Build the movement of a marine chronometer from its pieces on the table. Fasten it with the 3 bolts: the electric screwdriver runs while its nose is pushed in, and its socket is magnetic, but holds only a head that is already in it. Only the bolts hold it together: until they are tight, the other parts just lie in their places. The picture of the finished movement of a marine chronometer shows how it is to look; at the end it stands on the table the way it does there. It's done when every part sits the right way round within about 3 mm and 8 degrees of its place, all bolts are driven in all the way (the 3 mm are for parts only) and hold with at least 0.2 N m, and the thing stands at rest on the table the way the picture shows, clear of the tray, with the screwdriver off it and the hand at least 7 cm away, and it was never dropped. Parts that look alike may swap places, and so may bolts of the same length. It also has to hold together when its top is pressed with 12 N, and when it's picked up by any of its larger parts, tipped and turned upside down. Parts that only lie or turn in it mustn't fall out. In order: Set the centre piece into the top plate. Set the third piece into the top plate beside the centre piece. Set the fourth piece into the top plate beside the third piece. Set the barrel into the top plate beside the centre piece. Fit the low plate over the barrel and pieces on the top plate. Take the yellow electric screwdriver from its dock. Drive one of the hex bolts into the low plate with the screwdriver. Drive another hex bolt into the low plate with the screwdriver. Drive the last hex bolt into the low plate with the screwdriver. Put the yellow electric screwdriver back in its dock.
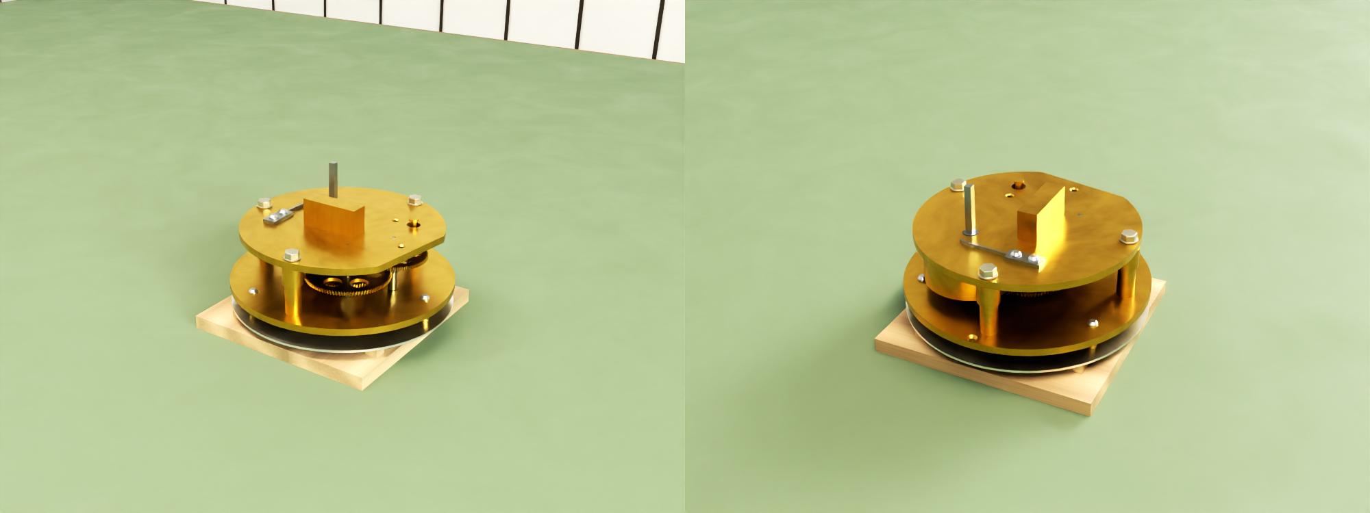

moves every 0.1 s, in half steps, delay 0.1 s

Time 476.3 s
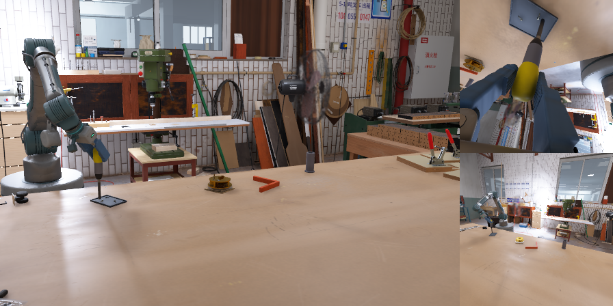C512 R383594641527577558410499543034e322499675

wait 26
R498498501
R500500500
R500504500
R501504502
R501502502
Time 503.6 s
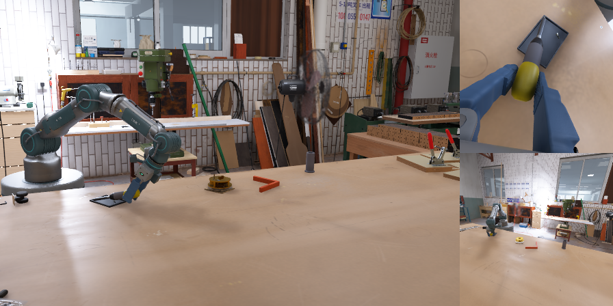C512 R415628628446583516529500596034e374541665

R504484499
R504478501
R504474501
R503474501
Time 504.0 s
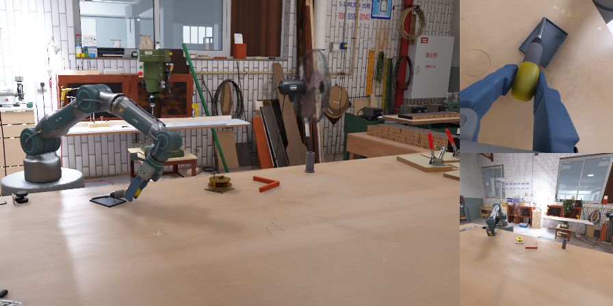C512 R416626628446583515528500596034e374541665

R501476502
R501480502
R500486500
R498492501
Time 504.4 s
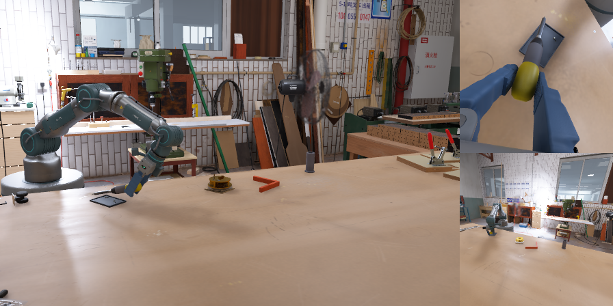C512 R417622628446583515528500596034e374540666

hold
hold
hold
hold
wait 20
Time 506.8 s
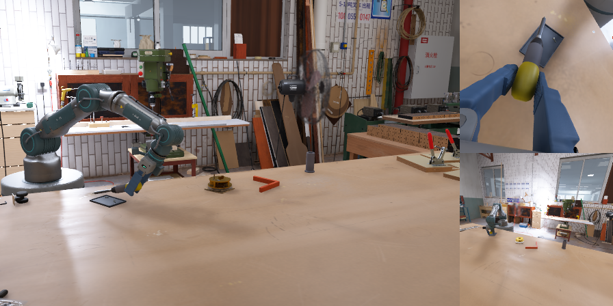C512 R417621628446583515528500596034e374540666

hold
hold
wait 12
R496488501
R496480501
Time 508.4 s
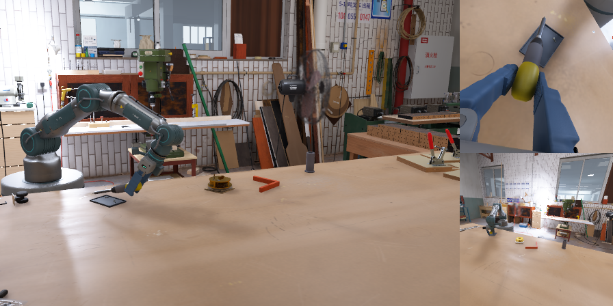C512 R417621628446583515528500596034e374540666

R496466501
R496452501
R495436504
R495422504
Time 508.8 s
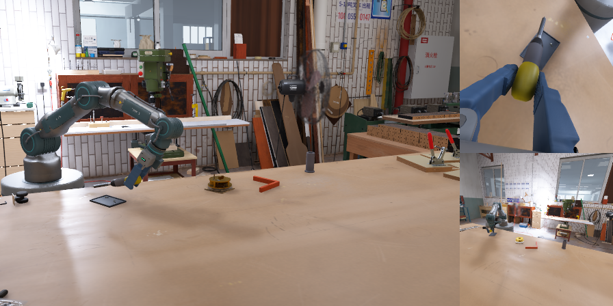C512 R416614628446583515528500596034e373538667

R497422503
R496434501
R498450501
R498464501
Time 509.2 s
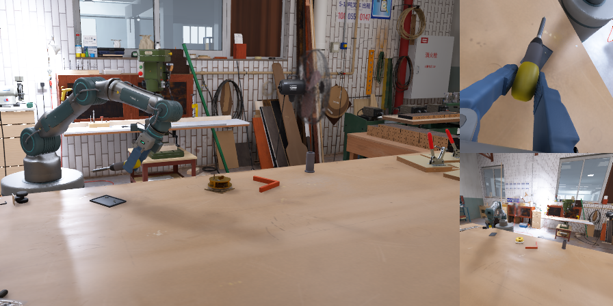C512 R416599628446583515528501596034e371534668

R498480501
hold
hold
R496496501
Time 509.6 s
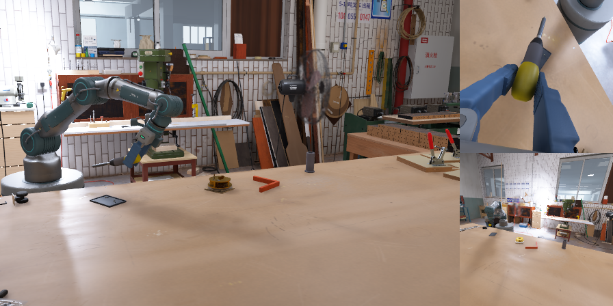C512 R416596628446583515528500596034e371534668

hold
hold
hold
hold
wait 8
